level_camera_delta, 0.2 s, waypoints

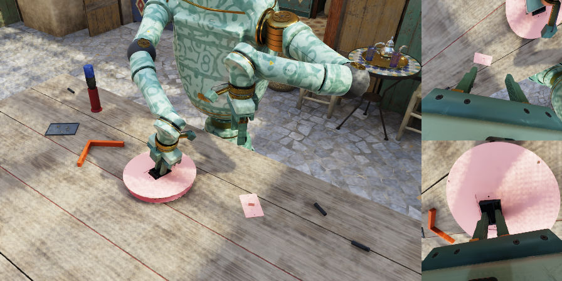R -151 783 902, -21 96 20, 67 29 -68, 17. L 82 585 824, -1 100 -1, -18 1 98, 62. Base. Camera 836, 1 60 80, 100 -1 0

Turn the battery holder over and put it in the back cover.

R501499499502503500500 L500500500500500500500 B500500500
